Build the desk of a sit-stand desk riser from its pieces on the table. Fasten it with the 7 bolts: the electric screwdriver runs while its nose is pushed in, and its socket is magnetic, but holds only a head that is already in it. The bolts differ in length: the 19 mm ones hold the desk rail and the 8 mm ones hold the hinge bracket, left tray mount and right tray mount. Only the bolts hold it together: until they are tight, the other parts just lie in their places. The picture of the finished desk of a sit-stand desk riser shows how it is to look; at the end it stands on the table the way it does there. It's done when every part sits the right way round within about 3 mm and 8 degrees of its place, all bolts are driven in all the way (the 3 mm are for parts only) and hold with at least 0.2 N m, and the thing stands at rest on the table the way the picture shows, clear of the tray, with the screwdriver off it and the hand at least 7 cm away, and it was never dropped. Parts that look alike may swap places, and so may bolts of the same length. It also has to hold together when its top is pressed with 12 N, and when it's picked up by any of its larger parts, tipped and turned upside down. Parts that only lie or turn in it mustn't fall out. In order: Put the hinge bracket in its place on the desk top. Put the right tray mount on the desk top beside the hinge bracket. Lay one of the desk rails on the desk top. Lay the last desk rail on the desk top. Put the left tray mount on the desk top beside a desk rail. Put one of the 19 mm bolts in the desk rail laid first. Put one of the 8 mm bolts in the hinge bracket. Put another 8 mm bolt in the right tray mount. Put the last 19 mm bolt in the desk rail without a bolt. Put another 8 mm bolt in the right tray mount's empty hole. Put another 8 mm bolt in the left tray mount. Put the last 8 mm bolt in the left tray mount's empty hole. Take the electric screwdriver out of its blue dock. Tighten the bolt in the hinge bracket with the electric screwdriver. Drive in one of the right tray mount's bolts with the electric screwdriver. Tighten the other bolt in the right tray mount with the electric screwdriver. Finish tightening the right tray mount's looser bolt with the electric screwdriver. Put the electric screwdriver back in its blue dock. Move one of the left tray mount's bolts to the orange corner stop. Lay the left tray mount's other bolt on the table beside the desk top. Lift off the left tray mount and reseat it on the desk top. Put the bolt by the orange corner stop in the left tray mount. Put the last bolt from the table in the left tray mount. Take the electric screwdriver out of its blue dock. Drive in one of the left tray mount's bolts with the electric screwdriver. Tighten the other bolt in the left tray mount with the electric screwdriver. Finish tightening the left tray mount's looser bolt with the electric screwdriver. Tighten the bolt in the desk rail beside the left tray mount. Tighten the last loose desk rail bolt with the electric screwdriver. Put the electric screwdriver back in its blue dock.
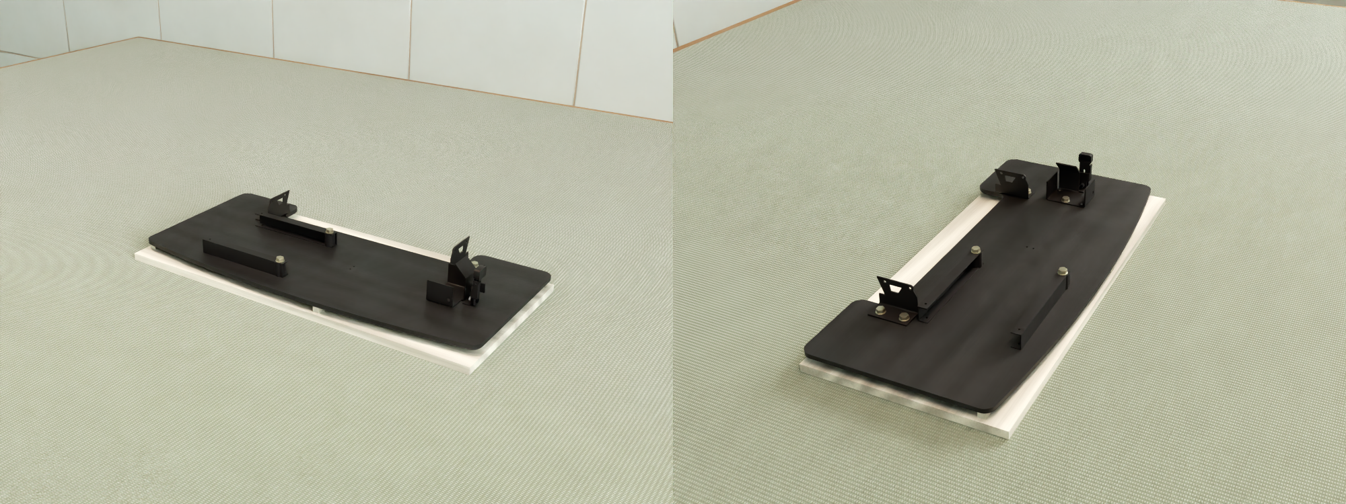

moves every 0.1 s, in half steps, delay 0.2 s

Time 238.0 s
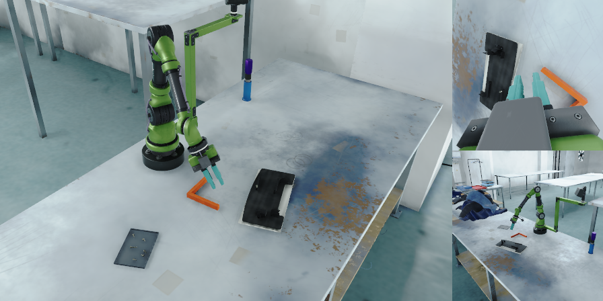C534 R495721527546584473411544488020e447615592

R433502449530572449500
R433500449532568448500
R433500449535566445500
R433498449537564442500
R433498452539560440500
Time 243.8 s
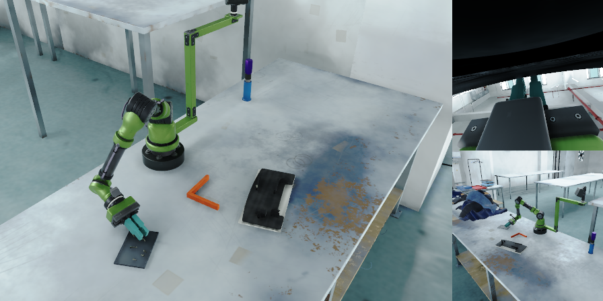C534 R439740488569537438567500574012e437652536

R500510500
R499510501
R497508500500500500488
hold
hold
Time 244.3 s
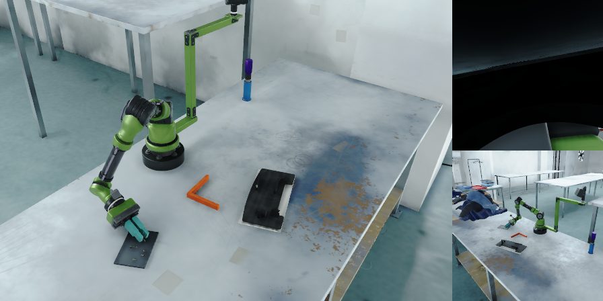C534 R439742489569537438567500574012e436653536

hold
hold
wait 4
Re482490508
hold
hold
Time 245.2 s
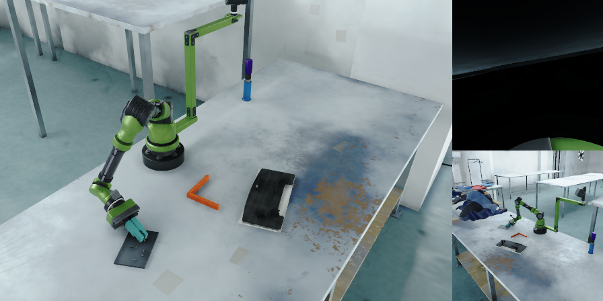C534 R438742489569537438567500574006e436654535

hold
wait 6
R501496501
R503488500e517494502
R503470500e530484506
R511454502503496500500
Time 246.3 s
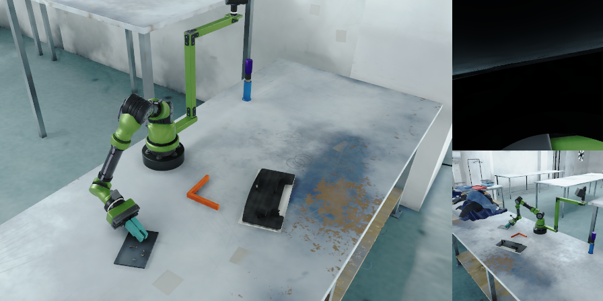C534 R439742489569537438567500574006e434652536

R539446511506486500500
R565446521508476500500
R582460529514464499500e525458534
R591476535517452502500
R592486539520442508500
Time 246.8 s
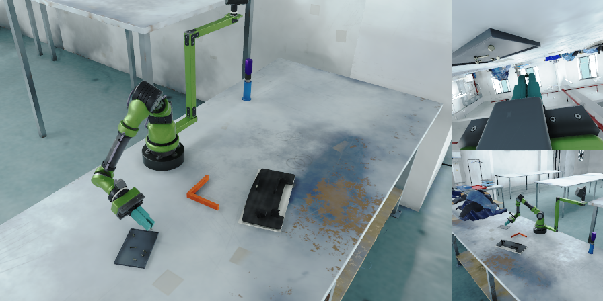C534 R447730491575539446560497580006e442643543

R589494542522436512500
R585498543519432518500
R578500545517430523500
R574498544510432528500
R570498540503432532500
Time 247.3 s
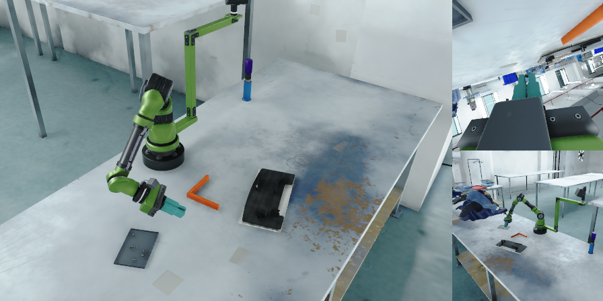C534 R472726502585553501510482598006e451640546

R565500536494432536500
R562502533487434537500
R562500530477436536500
R565498524469436534500
R571500517462438530500
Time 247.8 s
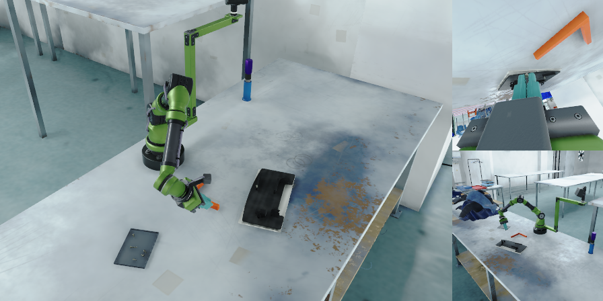C534 R491726512547576546455476586006e467640551

R580502511456442524500
R587502509450446516500
R592504512448452509500
R594512516456462503500
R590522518467470497500
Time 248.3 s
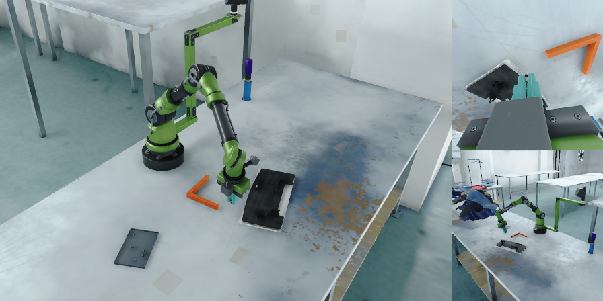C534 R514726517499598519416489553006e486636571

R576538518479480497500
R559548516487490496500
R532540510494496497500
R510526504
R501516501
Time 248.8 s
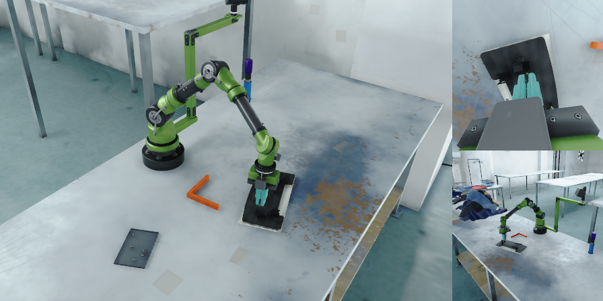C534 R534734521498600496407500536006e494640578

R499508499
hold
hold
hold
R500500500
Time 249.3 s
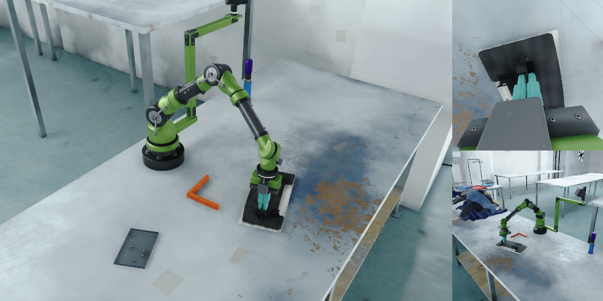C534 R535738521498600495406500535006e495642578

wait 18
R500502500
R500504500
R500506500
R500510500
R500510500
R500508500
hold
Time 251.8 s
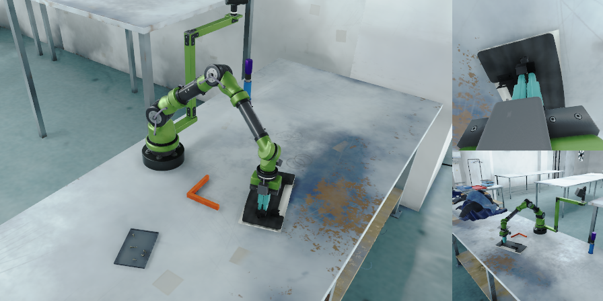C534 R535740521498600495406500535006e496642577

R500504500
R500504500
hold
R500502500
R500502500
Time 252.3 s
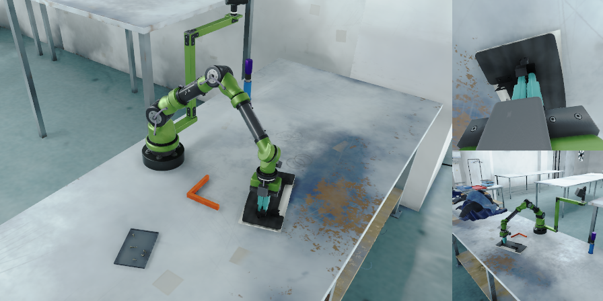C534 R535741521498600495406500535006e496643577

R500502500
hold
hold
hold
hold
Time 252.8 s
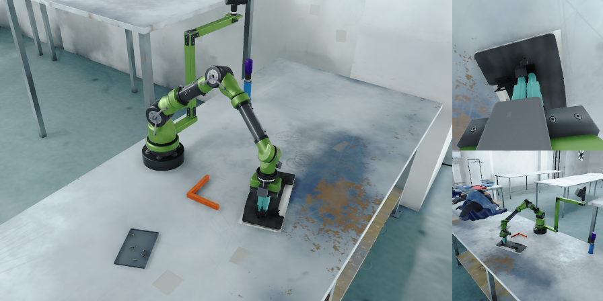C534 R535742521498600495406500535006e496643577

hold
hold
R500502500
hold
R500504500
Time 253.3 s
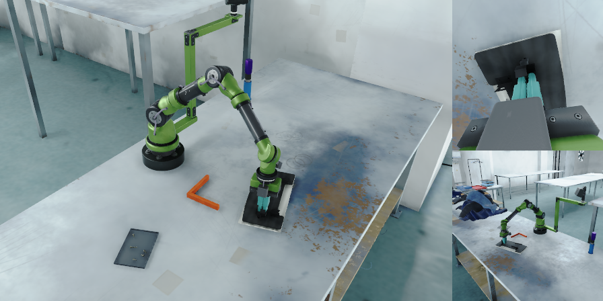C534 R535742521498600495406500535006e496643577

R500504500
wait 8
R499502501
hold
R499502501500500500514
R499502501500500500503
R499500501
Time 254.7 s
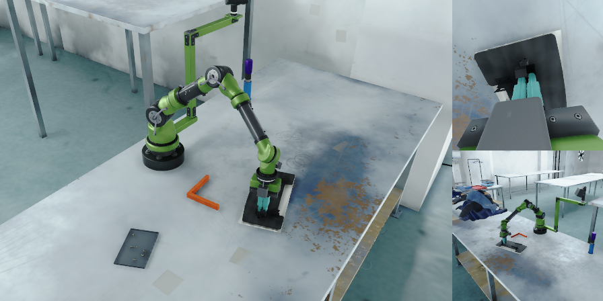C534 R535742521499600495406501535006e496643577

R503496500
R501490499
R500480500
R500472500
R500474500
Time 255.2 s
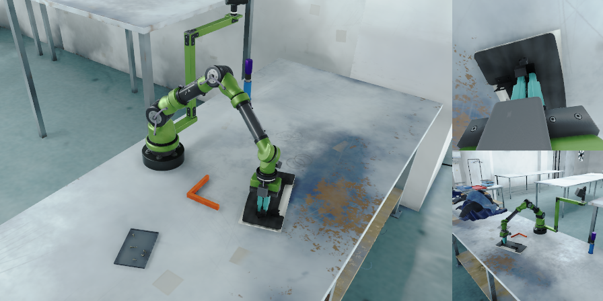C534 R535741521499600495406500535008e496643577

R500480500500500500524
hold
hold
hold
hold
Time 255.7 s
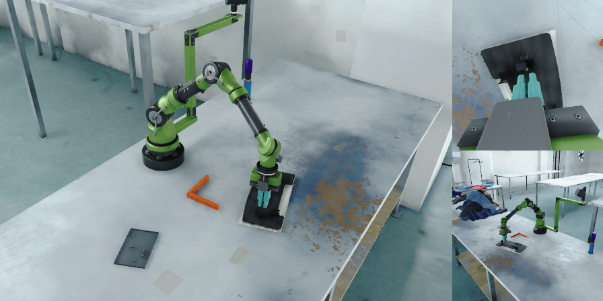C534 R535736522499600495406501535008e494640578

hold
hold
hold
hold
hold
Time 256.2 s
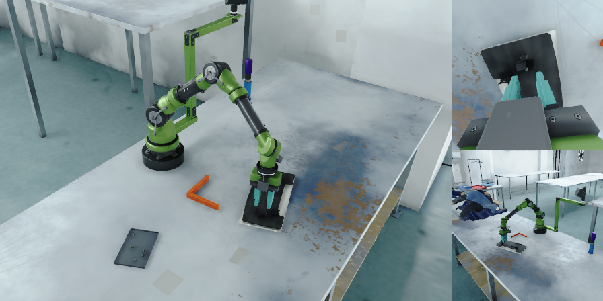C534 R535736522499600495406501535032e494640578

hold
Re495498493
hold
hold
hold
hold
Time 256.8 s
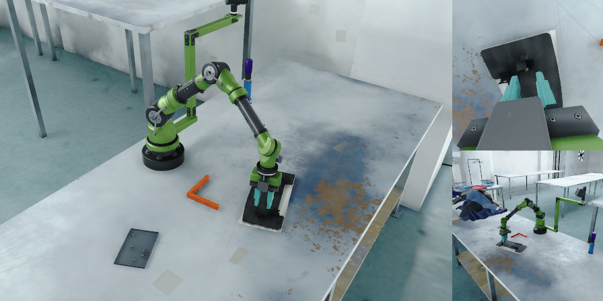C534 R535736522499600495406500535032e494640577

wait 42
R500498500500500500488
R499494499
R497488497500498500500
R488474495497494500500
R477460490496488499500
R457460479490470499500
R436466469483450501500
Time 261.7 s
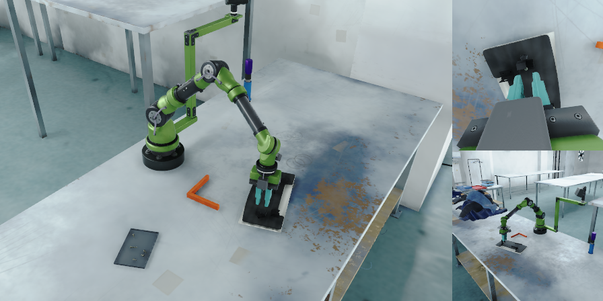C534 R534733521499600494406501533020e492638578

R429474465476432502500
R429484465470418505500
R434492469467410513500
R439496471464410516500
R444500473464412518500
